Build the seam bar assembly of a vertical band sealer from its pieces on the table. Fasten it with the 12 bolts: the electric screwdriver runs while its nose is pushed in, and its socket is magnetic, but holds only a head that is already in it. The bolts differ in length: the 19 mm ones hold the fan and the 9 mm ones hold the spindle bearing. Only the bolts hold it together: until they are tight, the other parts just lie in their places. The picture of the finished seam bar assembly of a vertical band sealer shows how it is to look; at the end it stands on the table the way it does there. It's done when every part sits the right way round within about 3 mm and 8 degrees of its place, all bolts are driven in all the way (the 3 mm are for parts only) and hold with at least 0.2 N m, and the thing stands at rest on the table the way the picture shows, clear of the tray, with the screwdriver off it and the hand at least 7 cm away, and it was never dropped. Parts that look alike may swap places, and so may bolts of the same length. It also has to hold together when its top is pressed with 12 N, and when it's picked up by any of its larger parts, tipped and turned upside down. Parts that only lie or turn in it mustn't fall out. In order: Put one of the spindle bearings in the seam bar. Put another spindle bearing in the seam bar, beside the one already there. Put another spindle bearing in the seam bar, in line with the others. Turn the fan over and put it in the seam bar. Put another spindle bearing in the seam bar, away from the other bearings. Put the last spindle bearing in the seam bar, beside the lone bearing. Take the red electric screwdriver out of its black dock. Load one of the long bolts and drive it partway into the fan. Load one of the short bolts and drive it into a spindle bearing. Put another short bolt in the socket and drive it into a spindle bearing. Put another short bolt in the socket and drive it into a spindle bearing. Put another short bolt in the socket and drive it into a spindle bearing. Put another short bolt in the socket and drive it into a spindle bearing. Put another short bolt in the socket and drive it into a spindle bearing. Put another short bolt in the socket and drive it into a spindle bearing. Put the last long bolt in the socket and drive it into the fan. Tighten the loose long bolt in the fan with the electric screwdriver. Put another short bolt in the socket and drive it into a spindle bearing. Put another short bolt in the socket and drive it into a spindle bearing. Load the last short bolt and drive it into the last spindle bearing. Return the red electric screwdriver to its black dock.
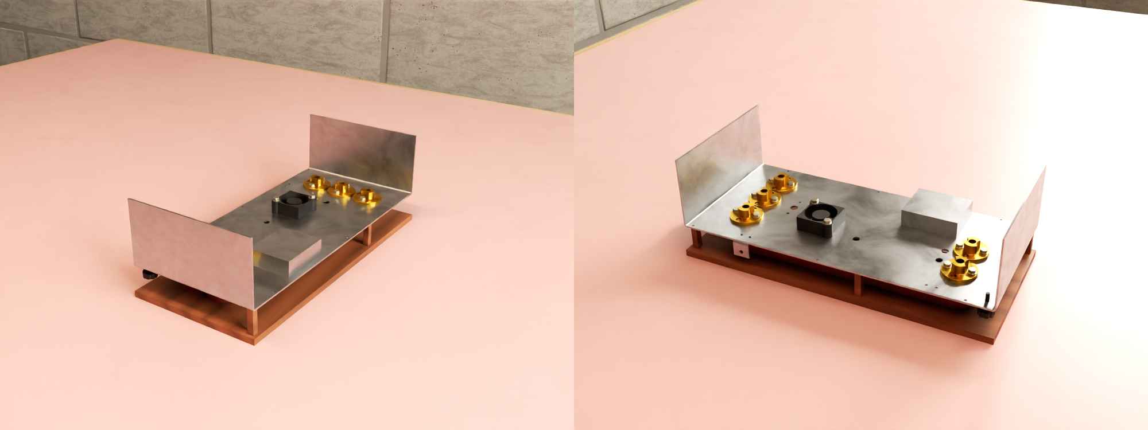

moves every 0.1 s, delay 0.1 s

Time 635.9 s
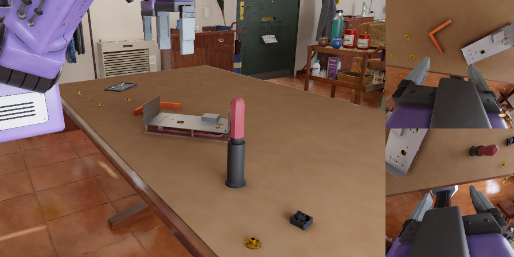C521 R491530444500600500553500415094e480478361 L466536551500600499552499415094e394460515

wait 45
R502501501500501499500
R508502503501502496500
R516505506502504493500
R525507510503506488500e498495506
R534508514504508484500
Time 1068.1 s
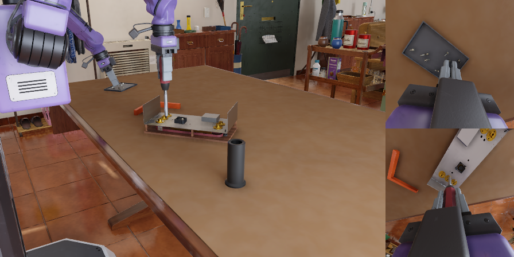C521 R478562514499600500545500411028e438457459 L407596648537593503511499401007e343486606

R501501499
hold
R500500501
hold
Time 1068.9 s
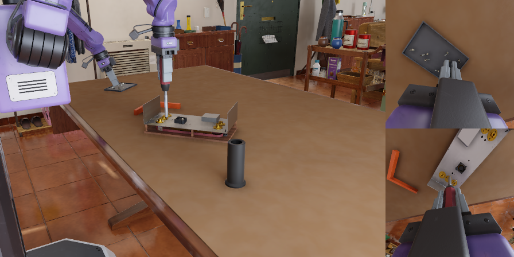C521 R478562514499600500545500411028e438457459 L407596648537593503511499401007e343486606

R499500498
R500500498
R501500498
R502500499
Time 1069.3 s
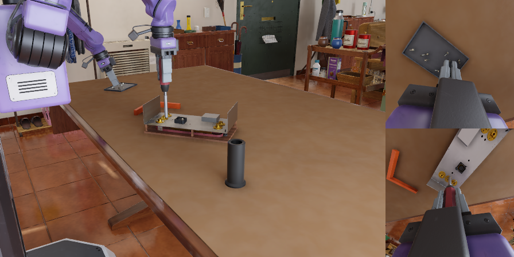C521 R477563514500600501545501411028e438457459 L407596648537593503511499401007e343486606

R502500500
R502500501
R501500501
R499500500
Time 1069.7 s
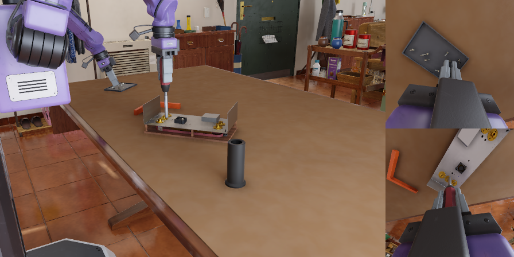C521 R478563514499600500545501411028e439458459 L407596648537593503511499401007e343486606

hold
hold
hold
hold
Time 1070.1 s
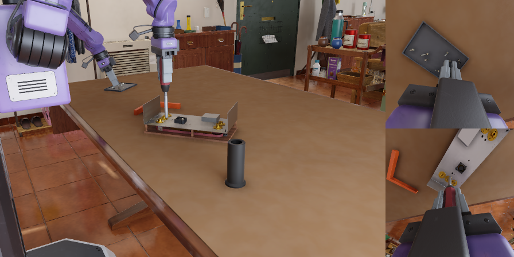C521 R478563514499600500545501411028e438457459 L407596648537593503511499401007e343486606

hold
hold
Re496501503
hold
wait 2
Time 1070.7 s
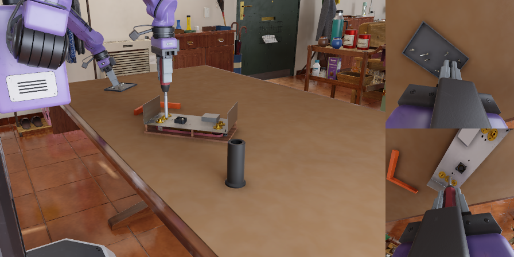C521 R478563514499600500545501411028e438458460 L407596648537593503511499401007e343486605

hold
R500502499
R500505499
R500508499
R500509500
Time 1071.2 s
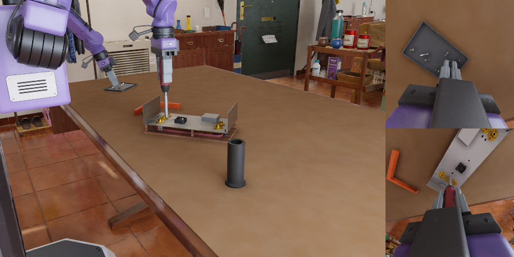C521 R478563514500600501545501411028e438458460 L407596648537593503511499401007e343486605

R500507500
R500504500
R500505499
hold
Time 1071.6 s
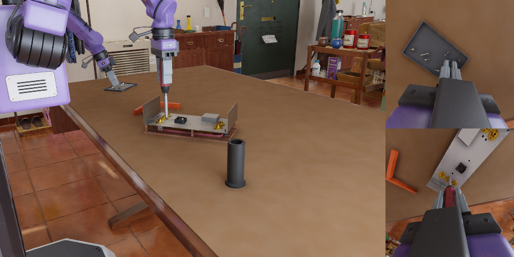C521 R478564514500600500545500411028e438458461 L407596648537593503511499401007e343486606

hold
hold
R500506499
hold
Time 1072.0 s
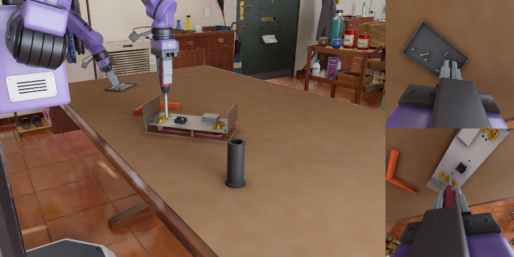C521 R478564514500600501545501411028e438458461 L407596648537593503511499401007e343486606

hold
hold
hold
hold
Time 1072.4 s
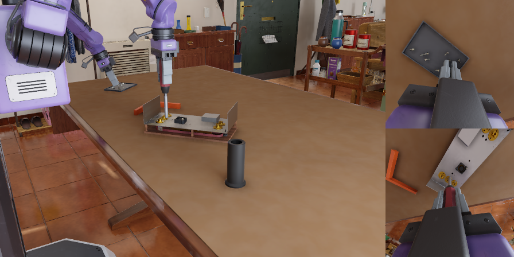C521 R478564514500600501545501411028e438458461 L407596648537593503511499401007e343486605

hold
hold
hold
hold
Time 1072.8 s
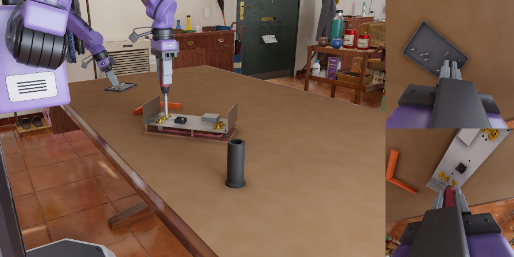C521 R478564514500600501545501411028e438458461 L407596648537593503511499401007e343486605

R500506500
hold
hold
R500505499
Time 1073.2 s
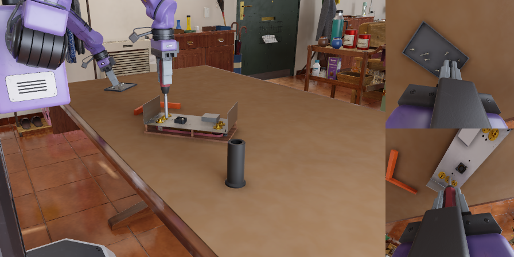C521 R478564514500600500545500411028e438458461 L407596648537593503511499401007e343486605

hold
R500505499
hold
R500506499
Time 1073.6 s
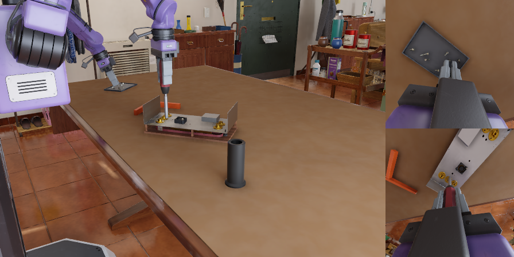C521 R478564514500600500545501411028e438458461 L407596648537593503511499401007e343486605

hold
hold
hold
hold
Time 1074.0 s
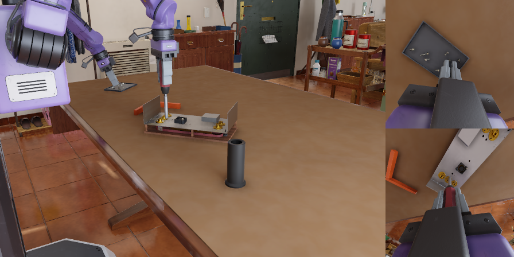C521 R478565514500600501545501411028e438458461 L407596648537593503511499401007e343486605

hold
hold
hold
hold
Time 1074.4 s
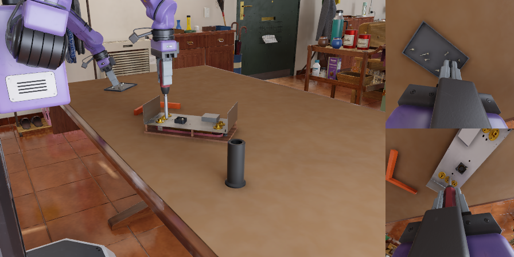C521 R478565514500600501545501411028e438458461 L407596648537593503511499401007e343486605

R500506500
hold
hold
hold
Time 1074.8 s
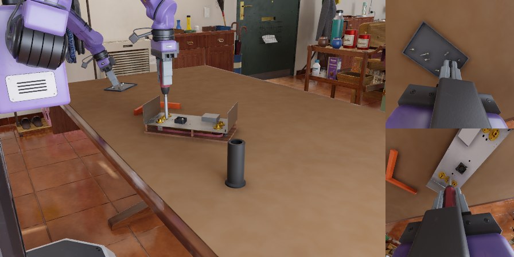C521 R478565514500600500545500411028e438458461 L407596648537593503511499401007e343486605

hold
R500505499
hold
R500506499
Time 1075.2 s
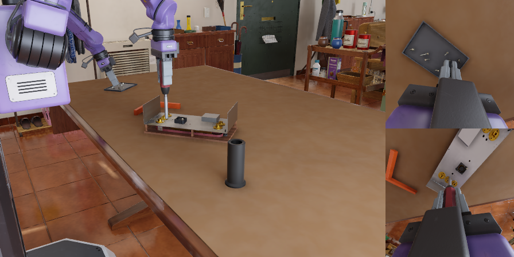C521 R478565514500600500545500411028e438458461 L407596648537593503511499401007e343486605

hold
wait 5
Re498501506
hold
hold
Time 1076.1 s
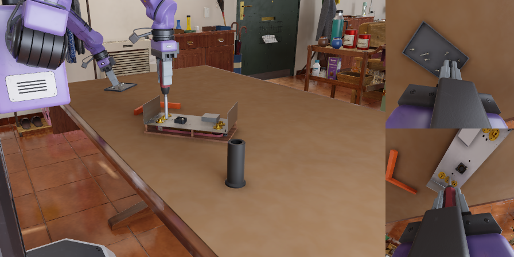C521 R478565514500600500545501411028e438458462 L407596648537593503511499401007e343486606

hold
hold
R500505499
R500503499
R500501500
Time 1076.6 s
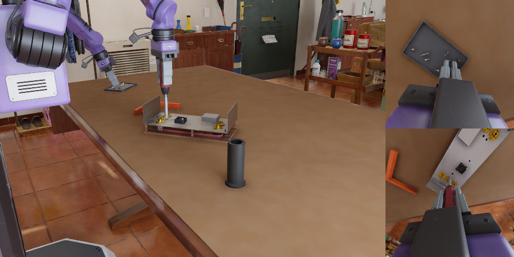C521 R478565514500600500545501411028e437458462 L407596648537593503511499401007e343486606

R500499499
R499496499
R499494499
R499492500
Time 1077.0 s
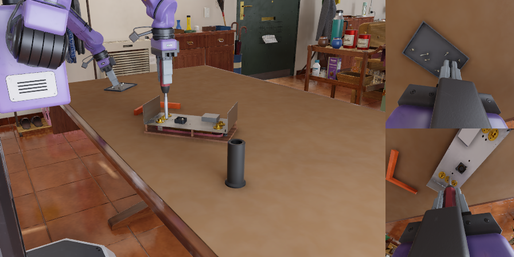C521 R478564514500600501545501411028e437458461 L407596648537593503511499401007e343486606

R500488500
R500486500
hold
R500496500
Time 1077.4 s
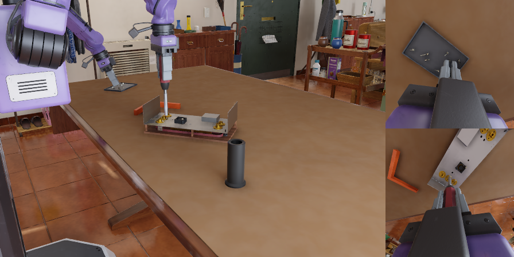C521 R478560514499600500545500411028e436457460 L407596648537593503511499401007e343486606

hold
hold
hold
hold
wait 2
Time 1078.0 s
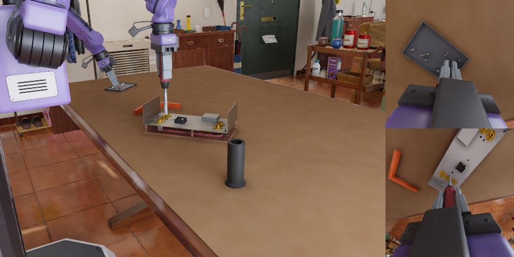C521 R478560514499600500545500411028e436457460 L407596648537593503511499401007e343486606

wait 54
L500501500
L500503500
L500505500
L501507500
L501507500
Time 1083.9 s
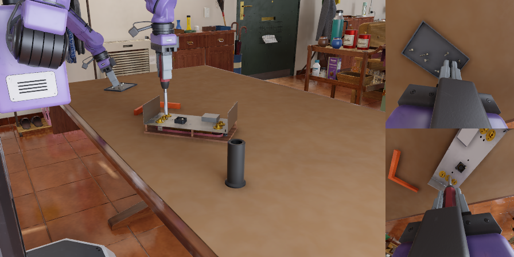C521 R478560514499600500545500411028e436457460 L407598648537593503511499401007e344487606

L501507500
L500506500
L500505499
hold
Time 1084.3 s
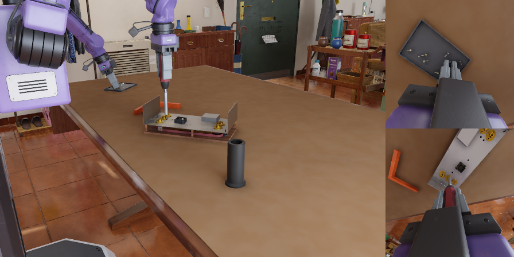C521 R478560514499600500545500411028e436457460 L408600648537593503511499401007e344488607

L500500500
hold
hold
hold
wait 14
